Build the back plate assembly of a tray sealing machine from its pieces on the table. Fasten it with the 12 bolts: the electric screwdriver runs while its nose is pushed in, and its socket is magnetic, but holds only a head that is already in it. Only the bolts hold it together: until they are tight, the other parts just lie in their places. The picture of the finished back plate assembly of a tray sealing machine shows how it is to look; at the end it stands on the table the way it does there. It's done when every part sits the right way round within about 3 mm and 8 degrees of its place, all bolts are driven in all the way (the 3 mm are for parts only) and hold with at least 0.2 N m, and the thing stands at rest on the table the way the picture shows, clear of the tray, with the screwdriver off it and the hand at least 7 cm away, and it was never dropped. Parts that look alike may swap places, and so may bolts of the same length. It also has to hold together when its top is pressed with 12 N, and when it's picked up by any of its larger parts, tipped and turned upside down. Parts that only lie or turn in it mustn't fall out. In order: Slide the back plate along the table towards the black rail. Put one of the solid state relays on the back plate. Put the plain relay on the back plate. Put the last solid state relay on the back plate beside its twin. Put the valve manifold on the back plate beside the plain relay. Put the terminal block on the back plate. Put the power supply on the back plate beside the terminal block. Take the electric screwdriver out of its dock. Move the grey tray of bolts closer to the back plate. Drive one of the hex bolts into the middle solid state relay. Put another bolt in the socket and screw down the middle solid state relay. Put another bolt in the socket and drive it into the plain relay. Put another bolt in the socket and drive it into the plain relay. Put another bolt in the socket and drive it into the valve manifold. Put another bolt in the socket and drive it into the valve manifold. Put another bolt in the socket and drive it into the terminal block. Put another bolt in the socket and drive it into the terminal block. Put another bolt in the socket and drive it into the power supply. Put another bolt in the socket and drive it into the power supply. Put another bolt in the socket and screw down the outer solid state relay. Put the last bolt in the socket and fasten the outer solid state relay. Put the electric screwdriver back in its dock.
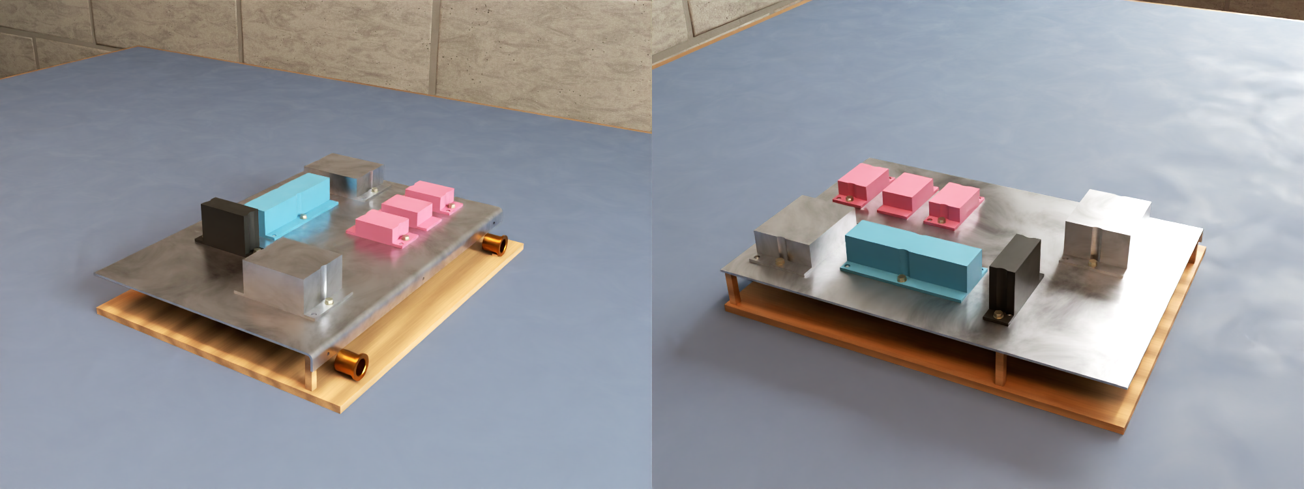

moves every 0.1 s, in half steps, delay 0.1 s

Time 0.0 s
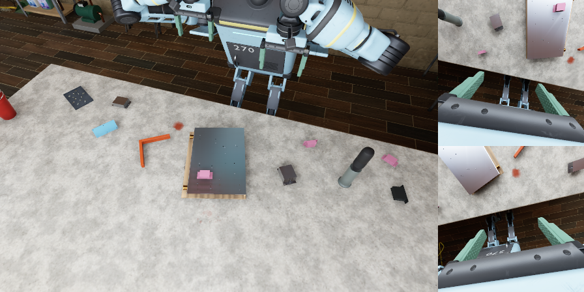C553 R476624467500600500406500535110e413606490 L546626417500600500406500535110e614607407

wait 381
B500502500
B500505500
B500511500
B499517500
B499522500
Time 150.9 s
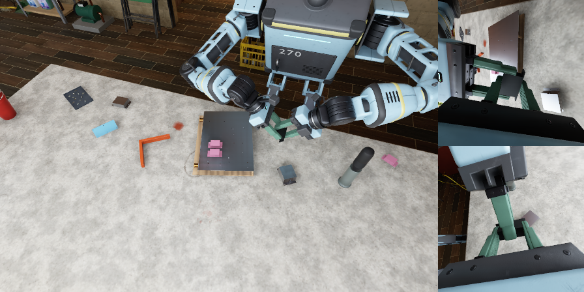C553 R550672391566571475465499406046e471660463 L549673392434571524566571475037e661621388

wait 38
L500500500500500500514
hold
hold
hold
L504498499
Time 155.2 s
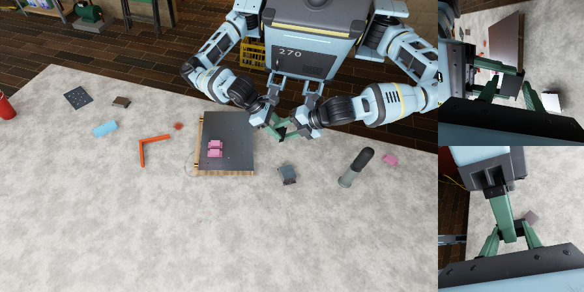C553 R550673391566571475465499406046e471660463 L549673392434571524566571475051e661621388

L509492496
L519482493
L527472491
R497502505504504501500 L541470486502496494500
R489506511509510504500 L555470481504490485500
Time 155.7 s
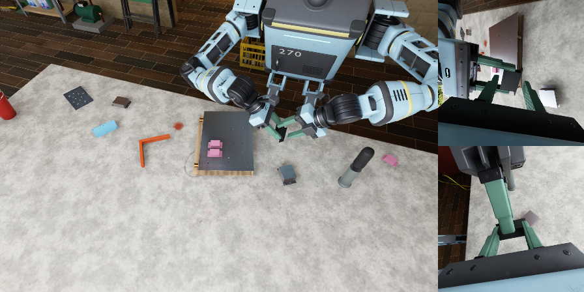C553 R550672391566571475465499406046e471660463 L553669390434571524566571475051e665620389

R476512521518518509500 L569476475505482474500e535452517
R462518533529530514500e476480512 L580488470506474462500
R449526544537542518500 L588498465506466454500e520444520
R441536557544550522500 L594510465507460450500
R437522558543558526500 L595496463501458449500
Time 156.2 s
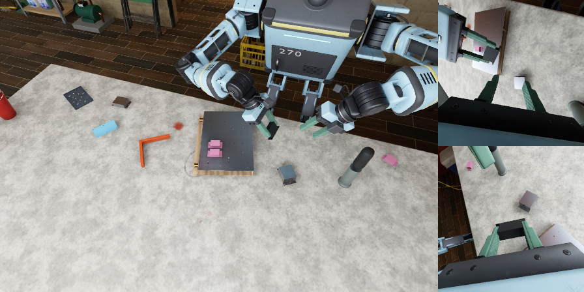C553 R542678399553582478444514419046e466658467 L573665383452586516586550494051e674609393

R438530562542562528500 L600504465499456448500
R436532562538564529500 L596506465496456453500
R434532561533564532500e481480518 L585506469494460459500e504482509
R438532556527560530500 L566504476494468467500
R446534548522552527500 L544502483496478476500e498498499
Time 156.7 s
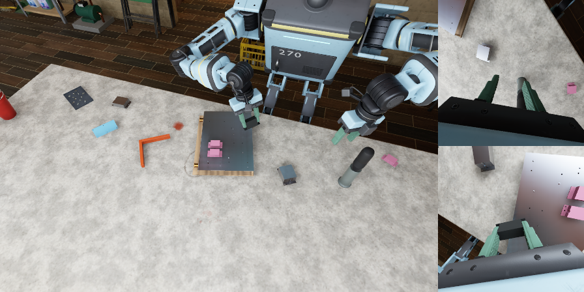C553 R525686415519598490406515471046e460652472 L598665374488599503594510532051e677599398

R459534539515540521500 L523500490498488485500
R472534526509526515500 L509502496498496493500
R486528513506512508500
R495520505503504503500
R500512500
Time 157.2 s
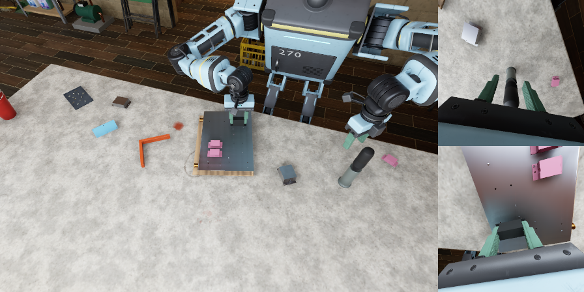C553 R515695424500600500400500504046e459653476 L605665372500600500591500542051e676599398

hold
hold
hold
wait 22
R500504500
R500508500
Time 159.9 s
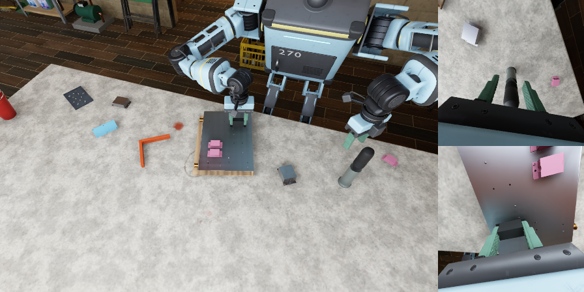C553 R515696424500600500400500505046e459654476 L605665372500600500591500542051e676599398

R500510500
R501510498
R500510500
R500508500
R500504500
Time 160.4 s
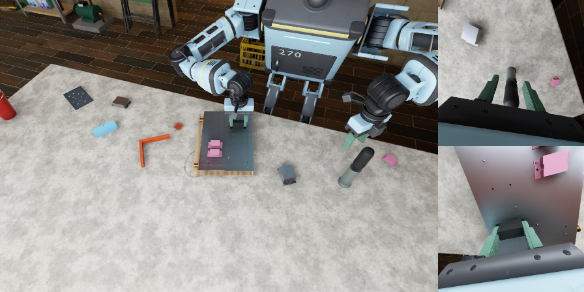C553 R515699424500600500400500505046e459655476 L605665372500600500591500542051e676599398

R500502500
R500502500
R502502499
R502502501
hold
